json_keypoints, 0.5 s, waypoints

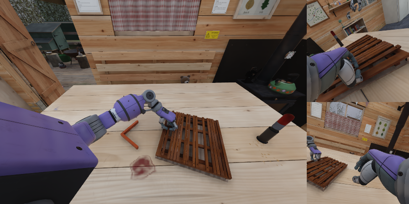R 471 -273 231, 20 52 -83, 82 37 43, 22, tips 15 28 124, 23 65 125, 7 65 125, -10 40 66. L 503 203 37, -6 -23 -97, -32 93 -19, 0, tips 19 -36 106, 20 -57 107, 7 -45 63, -10 -43 55. Base. Head 38 38. Camera 169 53 515, 62 49 -62, 62 -79 0
{"right": {"points": [446.6, -335.8, 330.5, 453.5, -280.7, 222.0, 487.8, -265.1, 240.2], "thumb": [15.0, 28.3, 124.1], "index": [23.3, 65.1, 125.3], "middle": [6.6, 65.2, 125.2], "ring": [-9.8, 40.5, 66.0]}, "left": {"points": [510.5, 230.0, 153.4, 499.8, 212.3, 34.8, 506.2, 193.6, 38.7], "thumb": [19.2, -35.8, 106.3], "index": [19.5, -57.2, 107.3], "middle": [6.6, -44.7, 62.7], "ring": [-10.2, -43.0, 55.4]}, "base": [0.0, 0.0, 0.000], "head": [0.665, 0.664]}

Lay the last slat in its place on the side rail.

{"right": {"points": [446.6, -335.8, 330.4, 453.6, -280.6, 222.1, 487.7, -265.1, 240.1], "thumb": [15.1, 28.2, 124.1], "middle": [6.6, 64.9, 124.7], "ring": [-9.8, 40.5, 66.1]}, "left": {"points": [510.5, 230.0, 151.1, 499.8, 212.3, 32.5, 506.2, 193.7, 36.3], "thumb": [19.3, -41.8, 103.3], "index": [20.5, -49.5, 102.1], "ring": [-10.2, -41.9, 56.3]}, "base": [0.5, 0.4, 0.000], "head": [0.655, 0.665]}
